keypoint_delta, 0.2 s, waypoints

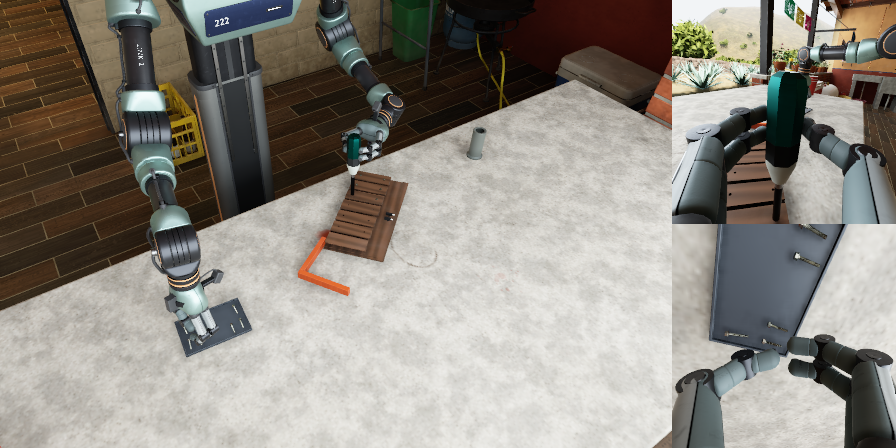R -295 922 604, -2 99 -15, 76 -8 -64, 6, tips 0 -12 129, 12 11 130, -12 11 131. L 47 797 1072, -46 -5 -89, -89 -2 46, 27, tips 0 23 145, 12 -21 147, -12 -22 146. Base. Camera 964, 0 70 71, 100 0 0

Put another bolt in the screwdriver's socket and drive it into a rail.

R500519501503501497505500499t500500500i500500500m500500500 L504492488514513493487516507t500473488i500522492m500521493 B500500500
